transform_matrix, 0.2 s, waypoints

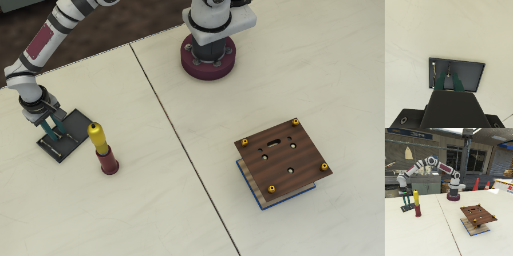R 73 -500 29, 6 3 -100, -43 90 0, 18. Camera 719 -395 1005, -45 21 -87, 43 90 0
matrix: -0.899 -0.435 0.060 0.073 -0.433 0.901 0.034 -0.500 -0.069 0.004 -0.998 0.029; gripper: 0.018

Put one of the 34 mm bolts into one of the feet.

matrix: -0.897 -0.437 0.064 0.075 -0.435 0.900 0.033 -0.500 -0.072 0.001 -0.997 0.023
